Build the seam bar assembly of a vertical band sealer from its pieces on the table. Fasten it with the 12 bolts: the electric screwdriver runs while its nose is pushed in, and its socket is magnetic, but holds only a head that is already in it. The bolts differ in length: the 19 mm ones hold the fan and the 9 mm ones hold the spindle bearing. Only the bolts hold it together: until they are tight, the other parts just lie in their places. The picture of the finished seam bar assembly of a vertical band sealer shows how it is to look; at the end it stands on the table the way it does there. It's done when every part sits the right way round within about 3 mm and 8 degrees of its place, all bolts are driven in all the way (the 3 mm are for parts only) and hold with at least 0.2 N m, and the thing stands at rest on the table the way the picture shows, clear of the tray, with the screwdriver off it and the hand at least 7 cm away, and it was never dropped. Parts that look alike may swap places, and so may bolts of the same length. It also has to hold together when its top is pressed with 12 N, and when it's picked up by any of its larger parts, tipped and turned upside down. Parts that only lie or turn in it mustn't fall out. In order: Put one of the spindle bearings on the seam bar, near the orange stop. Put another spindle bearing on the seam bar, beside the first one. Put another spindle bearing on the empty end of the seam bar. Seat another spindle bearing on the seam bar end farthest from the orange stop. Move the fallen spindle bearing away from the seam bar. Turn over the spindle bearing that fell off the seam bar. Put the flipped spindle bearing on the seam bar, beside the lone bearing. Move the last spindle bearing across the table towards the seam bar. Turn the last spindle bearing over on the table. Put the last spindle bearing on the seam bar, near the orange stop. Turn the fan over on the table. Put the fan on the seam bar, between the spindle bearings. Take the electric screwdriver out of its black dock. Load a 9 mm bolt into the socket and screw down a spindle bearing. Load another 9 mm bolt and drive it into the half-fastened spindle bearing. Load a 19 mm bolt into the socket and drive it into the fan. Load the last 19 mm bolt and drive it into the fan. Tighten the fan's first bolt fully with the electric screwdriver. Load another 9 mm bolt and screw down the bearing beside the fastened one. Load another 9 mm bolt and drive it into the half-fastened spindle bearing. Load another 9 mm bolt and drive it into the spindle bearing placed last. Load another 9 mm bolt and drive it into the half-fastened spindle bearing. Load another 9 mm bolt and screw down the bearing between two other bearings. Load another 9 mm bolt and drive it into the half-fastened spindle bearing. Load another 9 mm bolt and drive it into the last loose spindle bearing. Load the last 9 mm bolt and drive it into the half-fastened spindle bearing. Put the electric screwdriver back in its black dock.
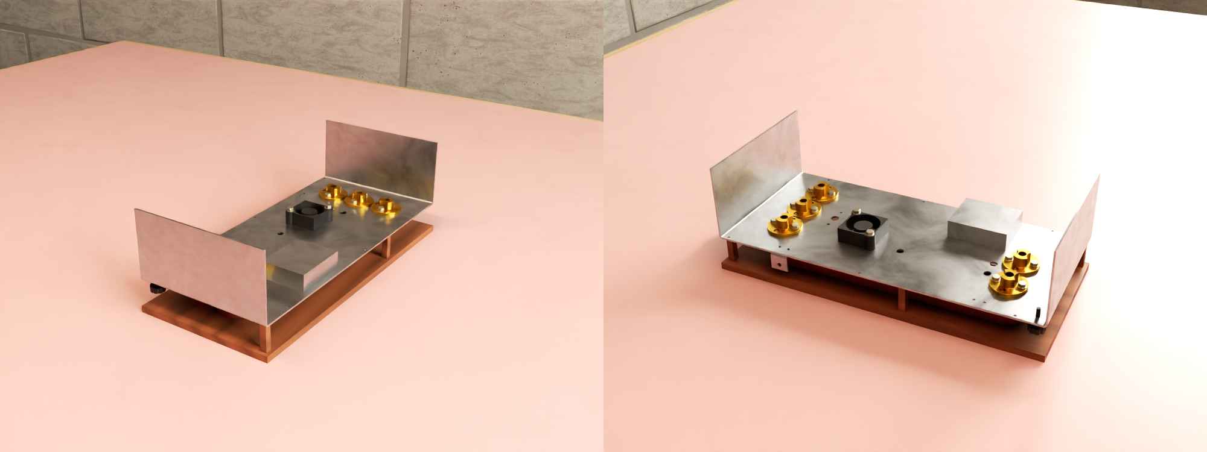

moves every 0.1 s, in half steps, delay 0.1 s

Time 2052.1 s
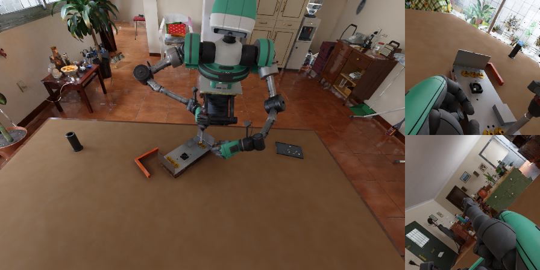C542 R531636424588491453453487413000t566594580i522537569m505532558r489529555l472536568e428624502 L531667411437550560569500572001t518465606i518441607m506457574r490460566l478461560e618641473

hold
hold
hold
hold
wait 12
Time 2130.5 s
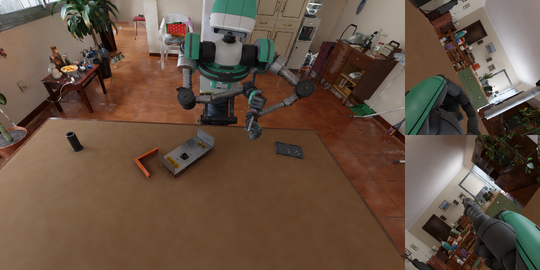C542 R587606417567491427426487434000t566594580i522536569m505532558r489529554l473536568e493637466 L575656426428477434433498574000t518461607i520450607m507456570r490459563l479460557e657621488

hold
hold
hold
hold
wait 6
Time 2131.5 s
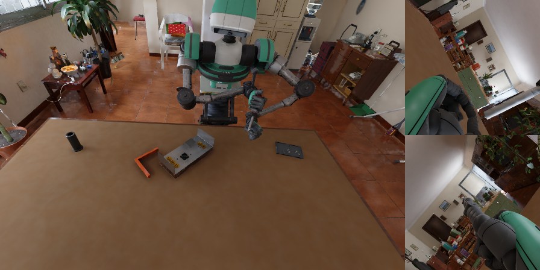C542 R587606417567491427426487434000t566594580i522536569m505532558r489529554l473536568e493637466 L575656426428477434433498574000t518461607i520450607m507456570r490459563l479460557e657621488

hold
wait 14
Lt500500499i500498500m499500501r500501501l500500501
Lt500502500i499494501m499500502r500500502l500500502
Lt500504500i499492501m500501503r500500502
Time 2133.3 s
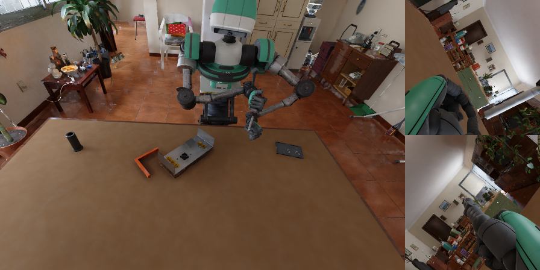C542 R587606417567491427426487434000t566594580i522536569m505532558r489529554l473536568e493637466 L575656426428477434433498574000t518461606i520450607m506456571r490459563l479460557e657621488

Lt500504500i499493500m500500502r500500502l500500502
Lm500500502
hold
hold
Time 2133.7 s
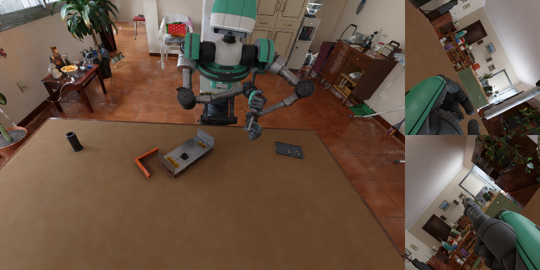C542 R587606417567491427426487434000t566594580i522536569m505532558r489529554l473536568e493637466 L575656426428477434433498574001t518465606i519441608m506456574r490459566l479461559e657621488

hold
R500494500
R499490502
R499484502
R497484501e497490493
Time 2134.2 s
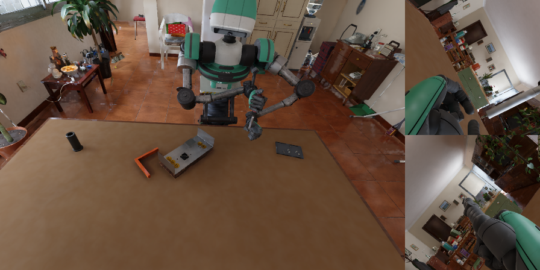C542 R587605417567492427426487434000t566594580i522536569m505532558r489529554l473536568e493637466 L575656426428477434433498574002t518465606i519441608m506456574r490459566l479461560e657621488

R476490501 L486502496509510497500
R450500500500498500500 L472508488519520493500
R421510500e416506511 L465510484524528489500
R405514499500496500500 L462510485524530489500
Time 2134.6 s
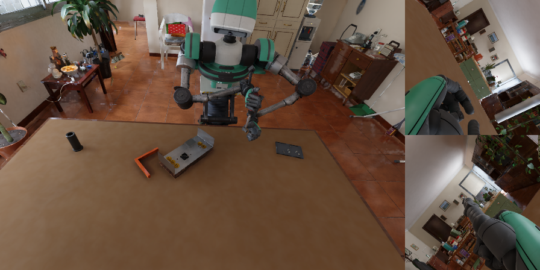C542 R580604417568491427427487433000t566594580i522536569m505532558r489529554l473536568e489636465 L571657425422484439439493579002t518465606i519441608m506456574r490459566l479461560e658619488

R397520499e387498526 L465510484524530489500
R398524502500496500500 L465510484525530491500
R401528501 L466510482527530489500
R405532499500496500500e392482551 L464510481527528489500
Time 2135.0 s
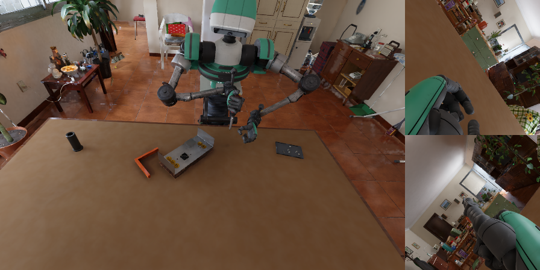C542 R560609417570491429429487431000t566594580i522536569m505532558r489529554l473536568e467636470 L564660422411499455456482588002t518465606i519441608m506456574r490459566l479461560e660613487

R406536497 L464512481525528488500e493466478
R406538497 L464514481524530489500
R406542500501496503500 L466516482524530489500
R408544501 L466518482527530489500
